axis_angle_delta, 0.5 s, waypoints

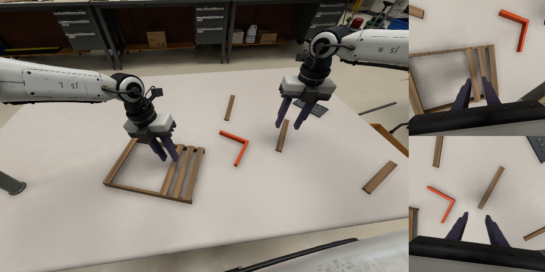R 486 -393 146, -2 0 -100, -35 -94 0, 52. L 481 24 90, -10 -22 -97, -40 -89 24, 33. Base. Head -13 48. Camera 147 -18 546, 65 -15 -74, -22 -97 0

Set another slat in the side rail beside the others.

right position: 5.3 -6.7 -7.3; rotation: 0.00 -0.04 -1.00 19.5
left position: 0.0 0.0 0.0; rotation: 0.60 0.70 -0.38 0.1
base: 0.0 0.0 0.0
